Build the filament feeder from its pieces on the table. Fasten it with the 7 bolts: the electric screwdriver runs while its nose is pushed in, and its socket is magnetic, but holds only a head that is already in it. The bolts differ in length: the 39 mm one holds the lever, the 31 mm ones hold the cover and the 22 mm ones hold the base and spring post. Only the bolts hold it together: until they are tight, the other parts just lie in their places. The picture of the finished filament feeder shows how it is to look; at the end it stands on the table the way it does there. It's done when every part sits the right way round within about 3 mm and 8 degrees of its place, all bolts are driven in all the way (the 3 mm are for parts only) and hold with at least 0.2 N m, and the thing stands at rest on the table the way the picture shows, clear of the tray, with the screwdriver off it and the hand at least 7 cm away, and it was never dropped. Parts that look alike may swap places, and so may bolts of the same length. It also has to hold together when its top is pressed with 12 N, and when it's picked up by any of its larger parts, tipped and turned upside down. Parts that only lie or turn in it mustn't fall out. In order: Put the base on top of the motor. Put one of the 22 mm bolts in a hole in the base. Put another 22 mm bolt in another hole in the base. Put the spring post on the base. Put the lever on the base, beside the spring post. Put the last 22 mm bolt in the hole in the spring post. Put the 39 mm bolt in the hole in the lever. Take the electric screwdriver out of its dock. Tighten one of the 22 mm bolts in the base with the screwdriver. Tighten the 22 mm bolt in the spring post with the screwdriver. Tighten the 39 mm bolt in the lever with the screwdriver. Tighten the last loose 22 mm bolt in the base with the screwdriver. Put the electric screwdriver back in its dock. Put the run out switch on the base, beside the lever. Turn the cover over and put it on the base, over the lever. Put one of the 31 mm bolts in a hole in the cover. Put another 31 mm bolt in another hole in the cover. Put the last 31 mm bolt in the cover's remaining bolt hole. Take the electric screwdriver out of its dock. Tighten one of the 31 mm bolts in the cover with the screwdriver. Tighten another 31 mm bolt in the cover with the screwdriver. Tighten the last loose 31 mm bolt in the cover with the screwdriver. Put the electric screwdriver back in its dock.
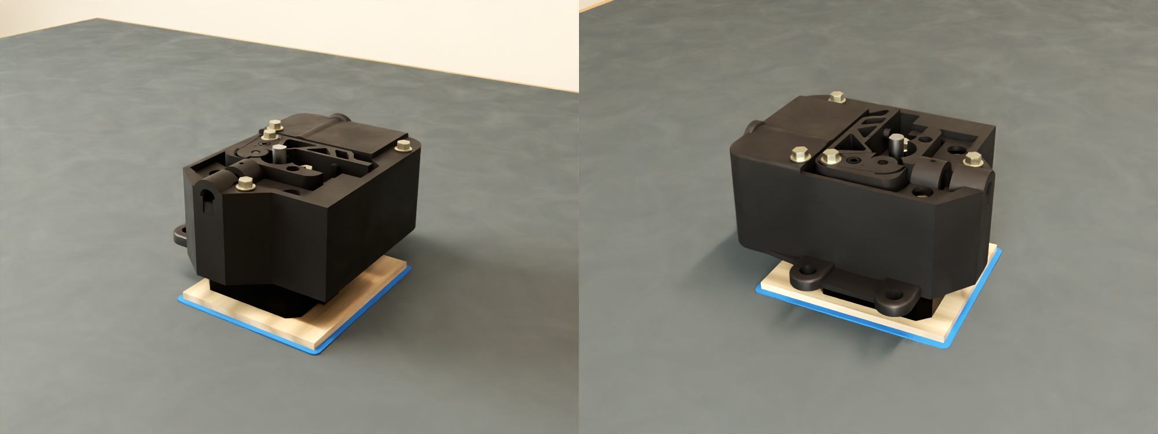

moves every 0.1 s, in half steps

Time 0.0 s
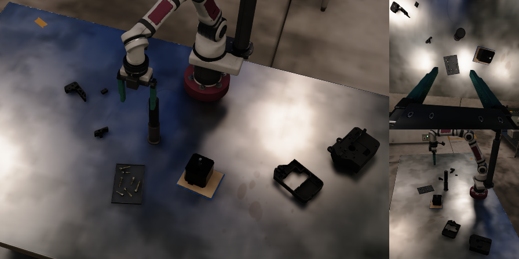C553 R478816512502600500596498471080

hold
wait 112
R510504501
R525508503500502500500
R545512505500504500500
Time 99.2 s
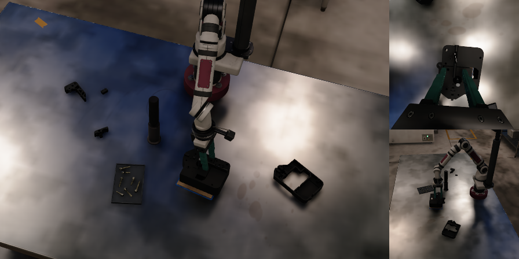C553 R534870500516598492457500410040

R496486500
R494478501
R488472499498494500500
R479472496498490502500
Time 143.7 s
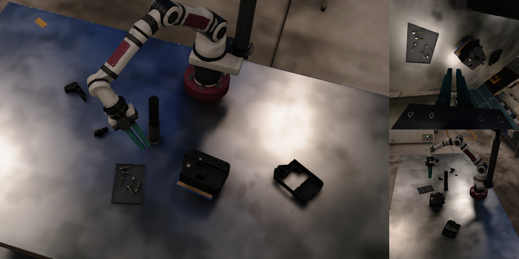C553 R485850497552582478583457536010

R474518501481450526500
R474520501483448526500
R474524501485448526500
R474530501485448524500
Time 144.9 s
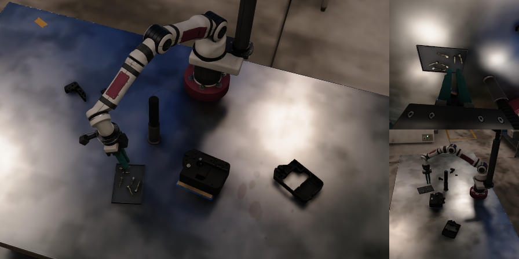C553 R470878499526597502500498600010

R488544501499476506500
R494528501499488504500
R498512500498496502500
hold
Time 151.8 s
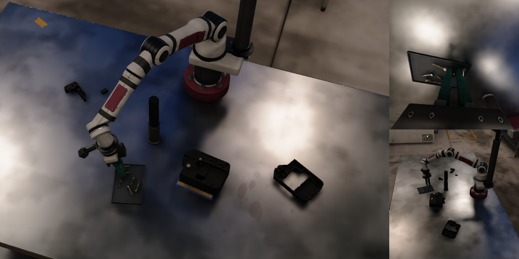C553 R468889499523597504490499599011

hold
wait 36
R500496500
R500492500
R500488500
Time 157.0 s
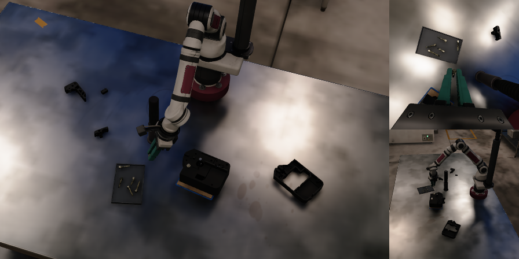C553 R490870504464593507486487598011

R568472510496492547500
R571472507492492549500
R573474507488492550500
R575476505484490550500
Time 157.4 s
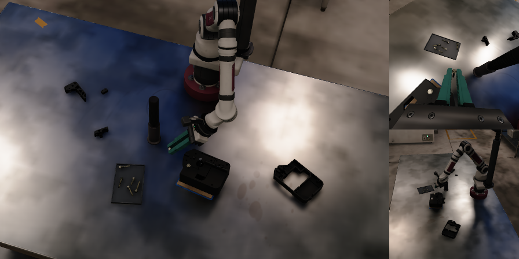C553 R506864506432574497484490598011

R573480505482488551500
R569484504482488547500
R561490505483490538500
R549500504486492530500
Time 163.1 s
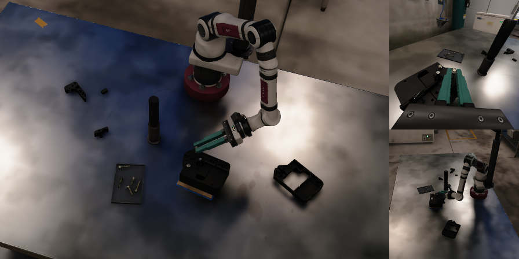C553 R524865508411538477475500597011

R504508500
R502508500
R498506500
R496504500
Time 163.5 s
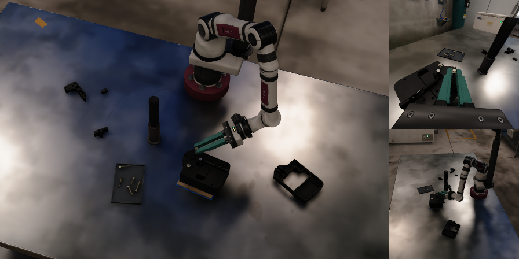C553 R524866508410538477475500597011

R498504500
hold
R500502498
R498502498
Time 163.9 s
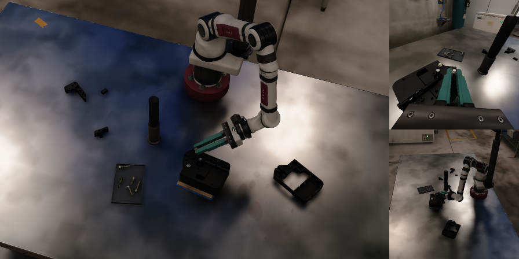C553 R524867508411538477475500597011

R498502500
R500502500
R500502500
R500502500
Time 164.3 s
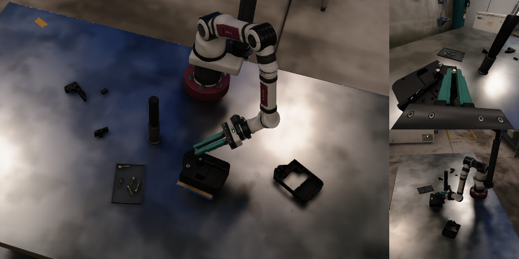C553 R524867508411538477475500597011

R500502500
hold
hold
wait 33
R500502500500500502500
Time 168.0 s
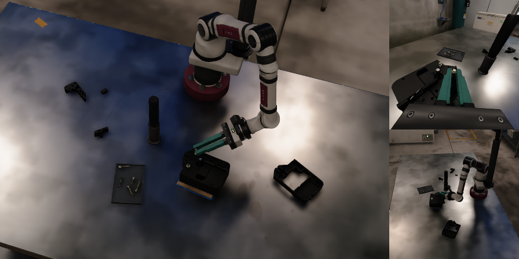C553 R524868508410538477475500597011

R500504500500500504500
R500504500500498504500
R500504500
R500508500
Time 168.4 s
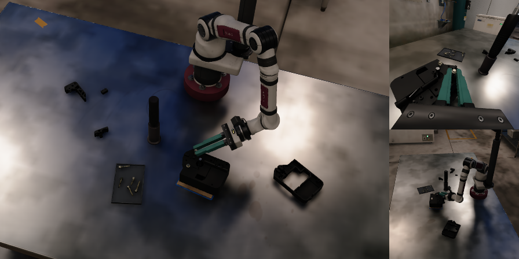C553 R524869508410536476474499597011

R500508500
hold
hold
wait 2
R500500500502500500514
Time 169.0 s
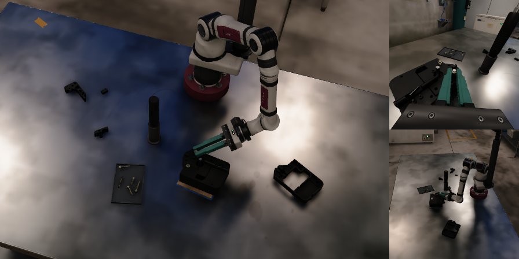C553 R524870508410536476474499597011

R500500500502500500504
hold
hold
hold
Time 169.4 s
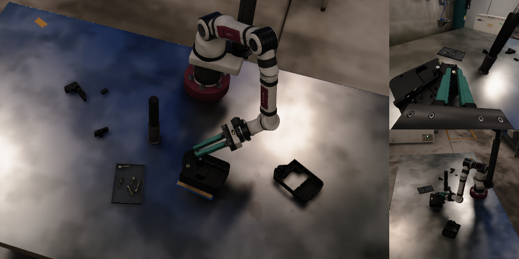C553 R524870508410537476474499597015

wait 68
R502500500
R504498500
R508496503
R515492504
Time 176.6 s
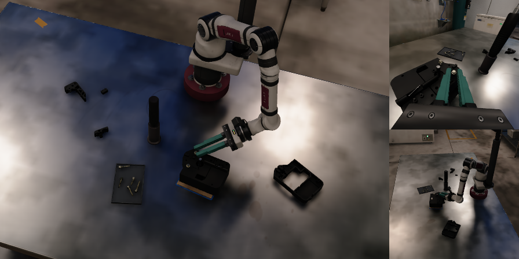C553 R525869508410537476474499597015

R515488504500502498500
R508482503500506496500
R496478502499510494500
R478476501499512492500
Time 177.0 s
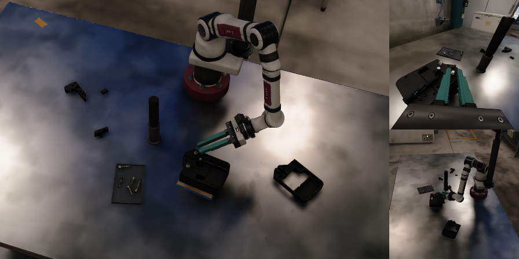C553 R526865509410539480478500598015

R464478498499516488500
R451480498498520486500
R441484499496524482540
R430488503496528480540
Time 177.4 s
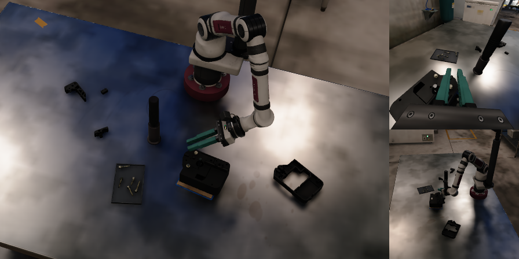C553 R516861508413549492493503600019

R420492506495534478540
R411494511493538477527
R405498516491540475500
R406504520491540475500
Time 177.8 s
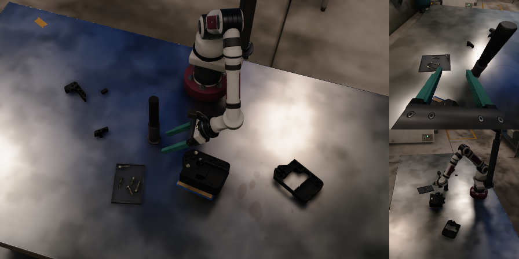C553 R497860510424564512521506598060

R406512526489540477500
R407516532489540477500
R408518537489540479500
R410522541487540479500
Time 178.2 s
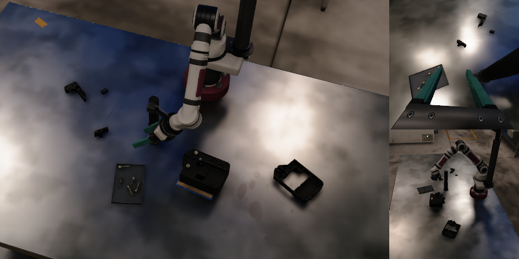C553 R477863516444578527550506586060

R415528545487540479500
R417532548488538481500
R422536552488538483500
R426542553488538483500
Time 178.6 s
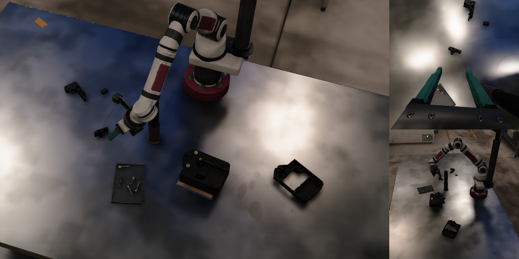C553 R459870526466588533574503567060

R434544552488534485500
R445544547488530487500
R458538537491524491500
R471530528495516495500
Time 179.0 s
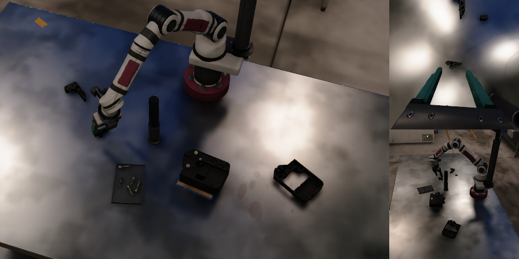C553 R446879536483593532588499548060

R484520516498508496500
R493508507
R498502502
hold
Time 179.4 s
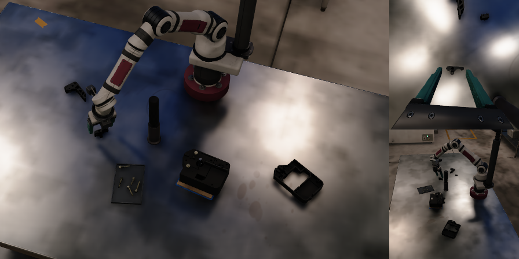C553 R444881538486594531589498545060

hold
hold
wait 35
R500502500
R500506502
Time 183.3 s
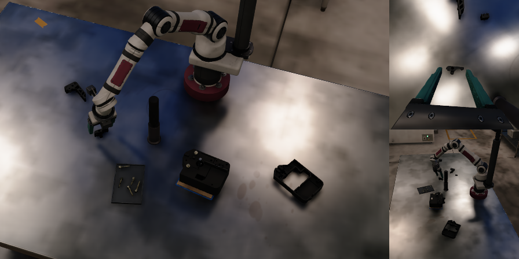C553 R444881538486594531589498545060

R500512504
R500518504500498500500
R499522504
R499526506
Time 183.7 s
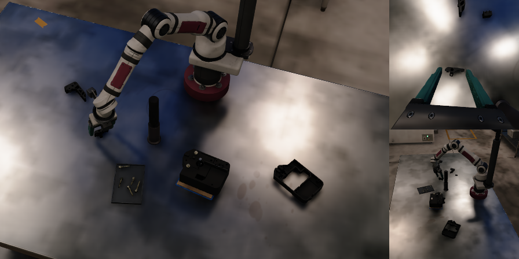C553 R444886539486594531589498546060

R499524506
R497518506
R499512504
R500508502
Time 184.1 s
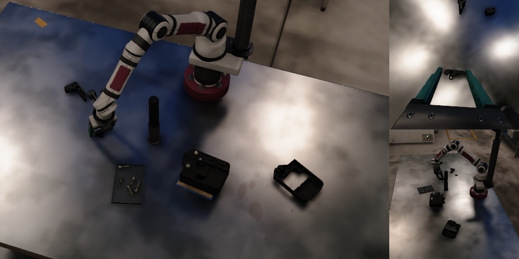C553 R443889540485594531589498546060

R500504500500498500500
R500502500
hold
R500500500500500500460
R500500500500500500460
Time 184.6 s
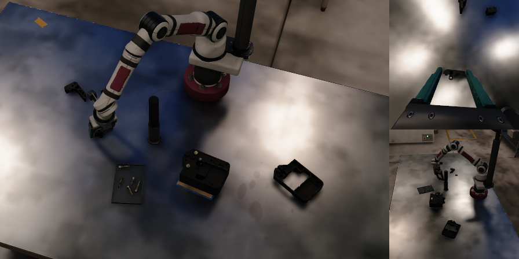C553 R443890540485594531588498547060

R500500500500500500460
R500500500500500500460
R500500500500500500490
R500500500500500500490
R500500500500500500490
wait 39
R500494500
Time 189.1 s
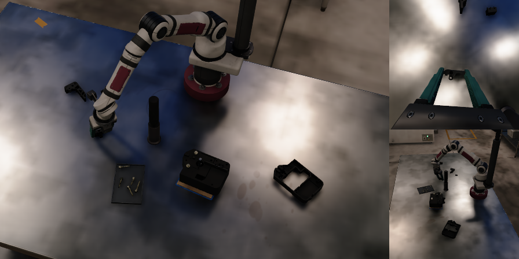C553 R443890540485594531588498547051

R502486500
R508472497
R513456492500498500500
R524442485500494500500
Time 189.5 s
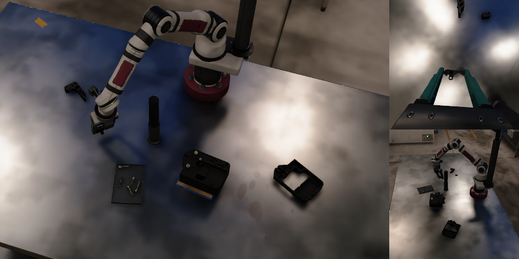C553 R446882539484594530588499548051

R536432479500490500500
R549428474500488498500
R561428468502488498500
R568434463502486498500
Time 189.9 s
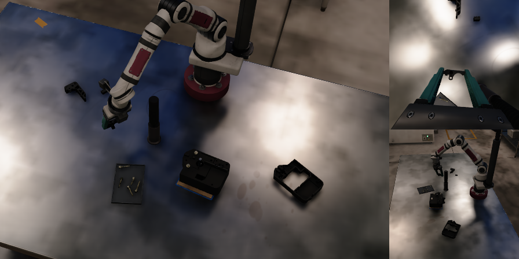C553 R457867533481594529583500556051

R572440461502484498500
R577446456502482498500
R581452454502480498500
R585460451500480498500
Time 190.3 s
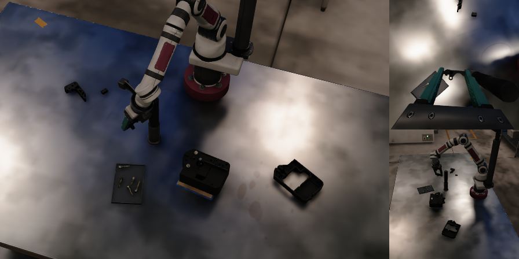C553 R474855523477594527574499567051

R587466451500482498500
R588474449500480498500
R588482447500480498500
R590490449500480498500
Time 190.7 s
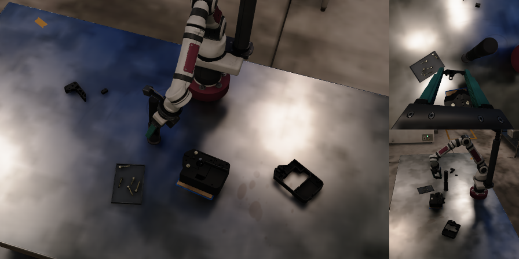C553 R494850513473594523563499577051

R592500448500478498500
R590512449500478498500
R585524451500480498500
R579536454500482498500
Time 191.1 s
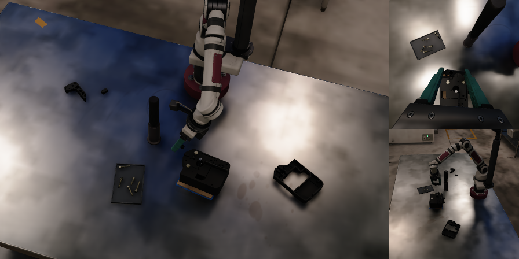C553 R513853503470593520551498586051

R572548459498484498500
R555554469498486498500
R538554477498490498500
R522546485
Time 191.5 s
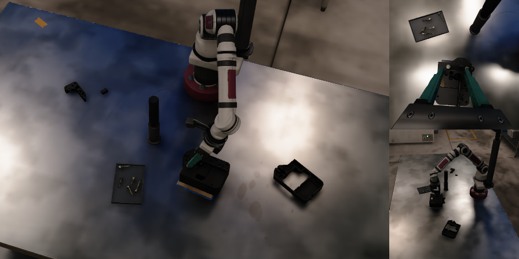C553 R523864497468593517543498590051

R509536493
R502524498500498500500
R500514500
hold
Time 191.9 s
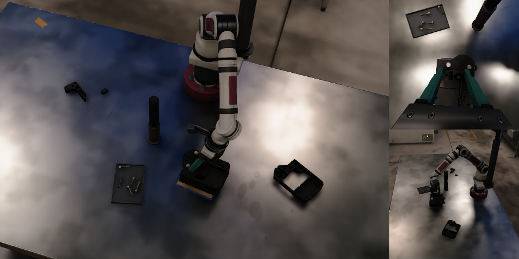C553 R524869497468593516542499591051

hold
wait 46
R500500502500498498500
R498502502
R498502502500498500500
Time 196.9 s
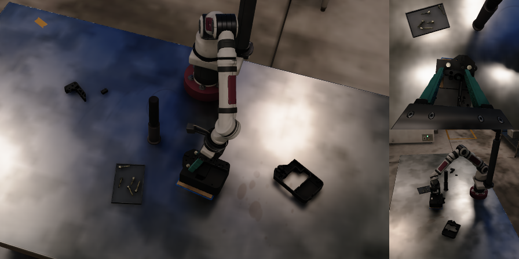C553 R524869497469594516541498591051

R498504502
hold
R500504500
R500504500
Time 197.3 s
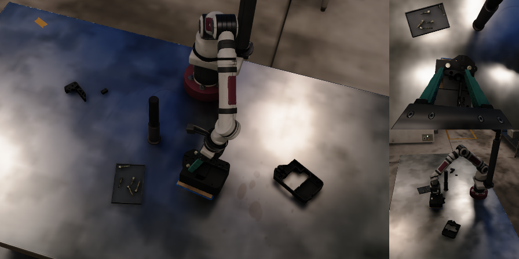C553 R524870497469594516541498591051

R500504500
R500504500
R500504500
R500506500
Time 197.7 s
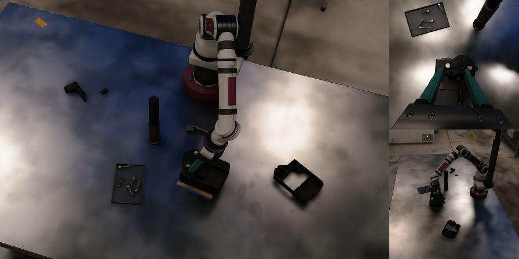C553 R524870497469594516541498591051

hold
R500504500
hold
hold
hold
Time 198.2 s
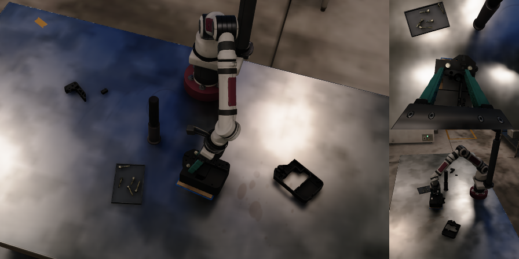C553 R524871497468594516541499591051

hold
hold
hold
hold
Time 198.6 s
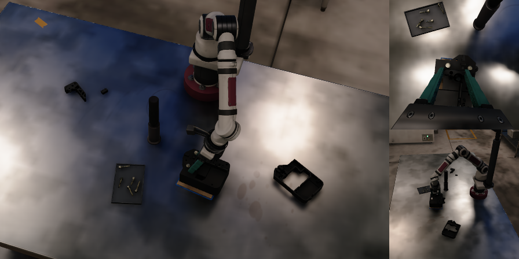C553 R524871497468594516541499591051

hold
hold
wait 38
R500502500500500498514
R500502500500500498505
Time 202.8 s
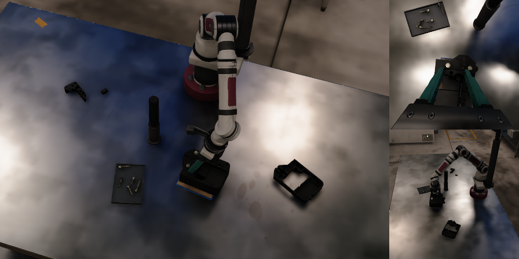C553 R524871497469594515541499591051

hold
hold
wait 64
R500498500
R502494500
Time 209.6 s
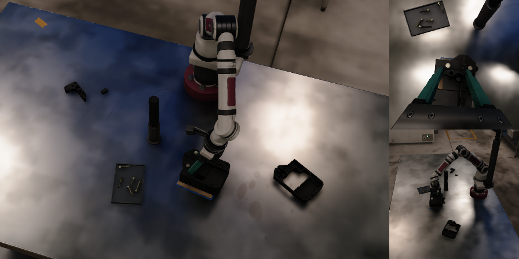C553 R524871497469594515541498591056

R504490500
R506486497
R506480497
R506476497
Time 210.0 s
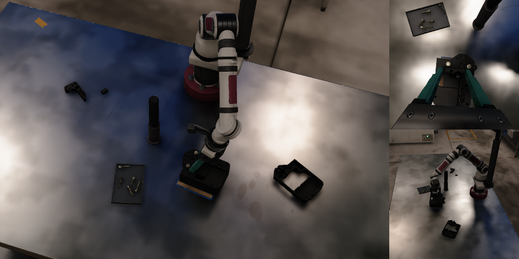C553 R525868497469594515541499591056

R502474500
R494474501
R483476506502502498500
R471480512502504498500
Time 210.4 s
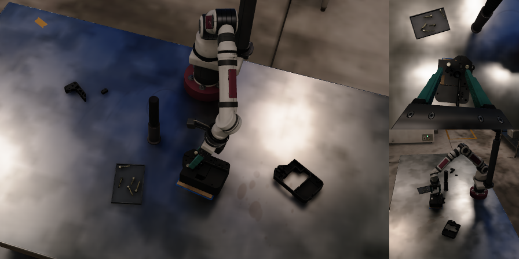C553 R523862497470594516541498591056

R454484520501508496500
R441484527501508496500
R428484535501510496500
R418486540499510494500
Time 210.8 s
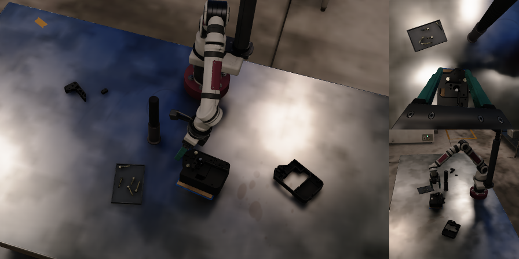C553 R511859503474595518547496588056

R413490545499510494500
R414494551499512494470
R412496553500512496500
R412498555500512496500
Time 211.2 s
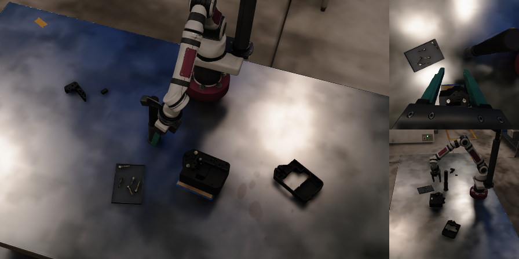C553 R492857513481597518553494584041

R412500557500512496500
R415504559500510496500
R417506563500510496500
R421510564498510496500
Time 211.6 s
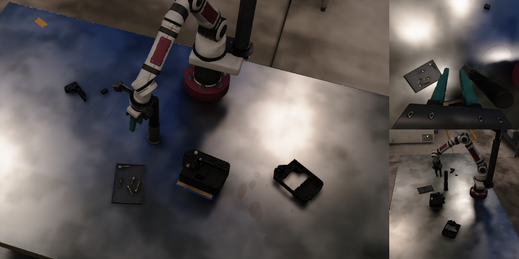C553 R474858525488598518560493580026

R421512566498510498500
R422512568498510498500
R424514570496510499500
R426518572496510500500
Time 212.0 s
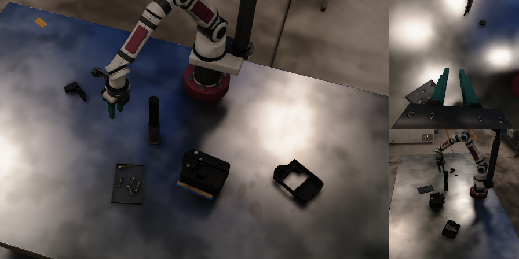C553 R457861539492598516566493575026

R428520573498510500500
R430522573498510500500
R433526575496510500500
R435526578496510500500
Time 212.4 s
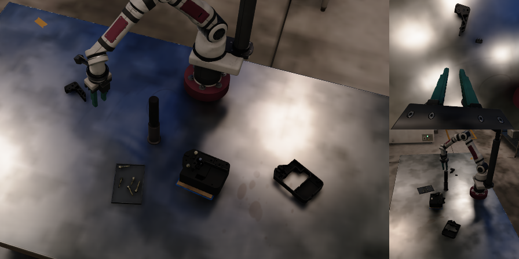C553 R441865555495599513571495570026

R437530578496510500500
R439534578496510502500
R443538578496510502500
R449540575498510502500
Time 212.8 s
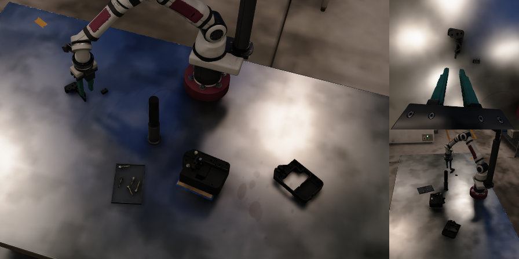C553 R428872571496599509576497565026

R456538566498508502500
R466534554498506502500
R476528537498504502500
R485520522500504502500
